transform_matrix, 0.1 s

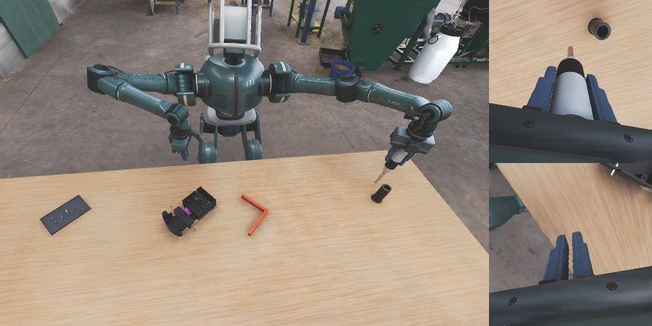R 341 -229 153, 0 1 -100, 97 -25 0, 7. L 546 520 279, 0 0 -100, 51 86 0, 37. Base. Camera 1004 -133 863, -64 15 -75, 15 99 6
right matrix: 0.253 0.967 -0.004 0.341 0.967 -0.253 0.005 -0.229 0.004 -0.005 -1.000 0.153; gripper: 0.007
left matrix: -0.861 0.509 -0.004 0.546 0.509 0.861 -0.002 0.520 0.003 -0.003 -1.000 0.279; gripper: 0.037
base: 0.000 0.000 0.000

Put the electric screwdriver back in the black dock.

right matrix: 0.254 0.967 -0.003 0.341 0.967 -0.254 0.005 -0.229 0.004 -0.004 -1.000 0.153; gripper: 0.009
left matrix: -0.861 0.509 -0.003 0.545 0.509 0.861 -0.001 0.520 0.002 -0.003 -1.000 0.281; gripper: 0.001
base: 0.000 0.024 0.000
